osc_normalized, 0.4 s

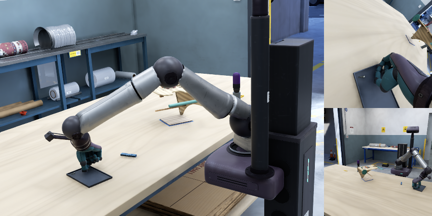R 517 352 -1, 0 0 -100, 50 -86 0, 0, tips 18 39 106, 20 51 108, 7 44 71, -10 40 63, -21 39 57. Base. Camera -556 1250 622, 60 -75 -28, -79 -60 -6

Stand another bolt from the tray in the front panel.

[-0.001, -0.001, 0.031, 0.000, 0.000, 0.000, 1.00, 0.000, 0.000, 0.000, 0.000, 0.000, 0.000, 0.000, 0.001, -0.024, 0.001, -0.001, -0.029, 0.000, 0.006, -0.013, 0.000, 0.000, 0.000]
